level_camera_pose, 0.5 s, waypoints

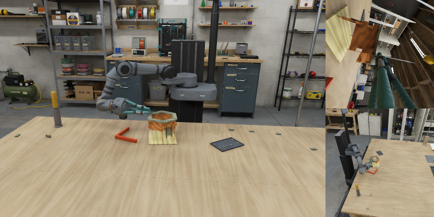R -78 446 1227, 90 -1 -43, 36 -51 78, 8. Base. Camera 595, 0 33 94, 100 0 0
R481611557590499457536449578008 B500500500

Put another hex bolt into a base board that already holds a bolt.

R481612557590499457537449578004
